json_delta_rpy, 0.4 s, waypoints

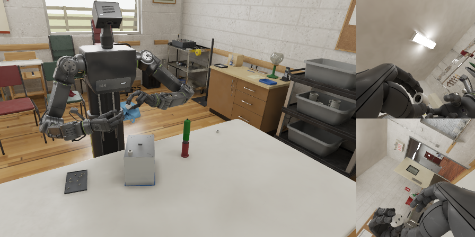R 473 -100 366, -26 93 27, 96 27 1, 36, tips 12 15 104, 20 64 106, 5 64 105, -8 34 55, -18 33 50. L 461 -41 389, 28 -90 -34, -9 32 -94, 15, tips 12 -25 104, 20 -52 105, 6 -53 105, -9 -36 47, -18 -35 42. Base. Camera 1346 -381 791, -75 50 -44, 53 84 5

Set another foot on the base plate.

{"right": {"position": {"x": 2.1, "y": -38.5, "z": -7.3}, "rotation": {"roll": -17.4, "pitch": -7.3, "yaw": 3.5}, "thumb": {"thumb_x": 0.0, "thumb_y": 0.1, "thumb_z": 0.0}, "index": {"index_x": 0.0, "index_y": -0.1, "index_z": 0.0}, "middle": {"middle_x": 0.0, "middle_y": 0.4, "middle_z": 0.1}, "ring": {"ring_x": 0.0, "ring_y": 0.1, "ring_z": -0.1}, "little": {"little_x": 0.0, "little_y": 0.0, "little_z": 0.1}}, "left": {"position": {"x": 5.7, "y": 26.7, "z": -20.3}, "rotation": {"roll": 4.4, "pitch": 4.5, "yaw": 4.2}, "grip": 0.00, "thumb": {"thumb_x": 1.8, "thumb_y": -12.9, "thumb_z": -3.9}, "index": {"index_x": -0.5, "index_y": 7.6, "index_z": -2.7}, "middle": {"middle_x": -0.3, "middle_y": 5.5, "middle_z": -2.1}, "ring": {"ring_x": -0.5, "ring_y": 0.5, "ring_z": 0.4}, "little": {"little_x": 0.6, "little_y": 0.8, "little_z": 0.8}}, "base": {"forward": 0.0, "left": -0.1, "turn_left": 0.0}}
